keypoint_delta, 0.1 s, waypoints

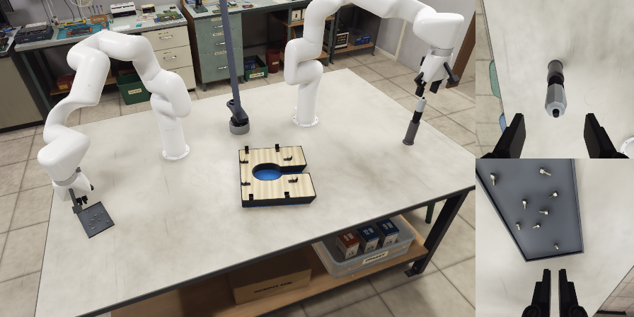R -621 840 818, -11 96 25, -91 1 -41, 8. L 719 658 1169, 0 100 0, -95 0 -33, 62. Camera 923, -4 64 77, 100 6 0

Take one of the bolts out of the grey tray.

R505522505473494513474494495 L500500500500500501500500500
